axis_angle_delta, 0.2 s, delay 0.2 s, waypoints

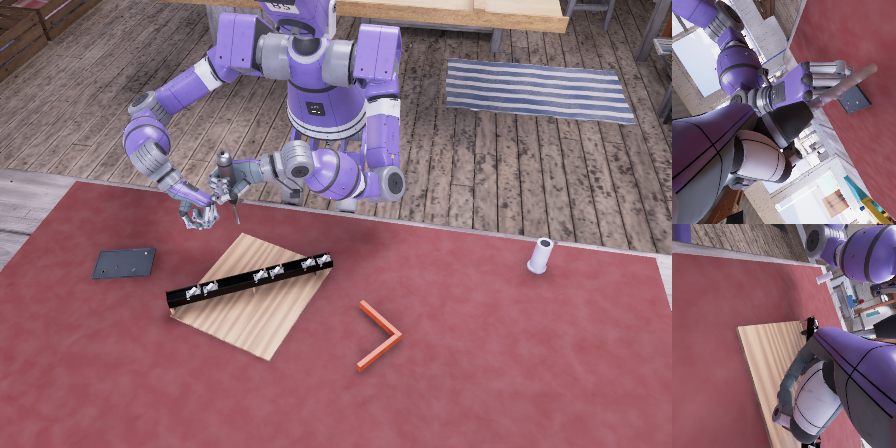R 512 -187 88, 44 11 -89, -25 97 0, 0, tips 18 39 106, 19 52 108, 7 44 64, -10 42 57. L 554 -122 248, 84 -51 -18, 53 84 10, 0, tips 36 -65 102, 20 -36 70, 6 -35 69, -9 -32 65. Base. Camera 1408 366 1082, -70 -16 -70, -21 98 -1

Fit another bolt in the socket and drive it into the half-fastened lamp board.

right position: -1.6 2.8 -0.5; rotation: 0.33 -0.84 0.43 25.4; thumb: 0.0 0.4 -0.2; index: 0.1 -0.3 -0.2; middle: 0.0 0.0 0.0; ring: 0.0 0.0 0.0
left position: -0.1 0.0 0.1; rotation: 0.01 0.67 0.75 0.9; thumb: -0.2 -0.5 -0.3; index: 0.1 -0.7 -1.5; middle: -0.1 -0.8 -1.1; ring: -0.1 -1.1 -1.2
base: 0.0 0.0 0.0
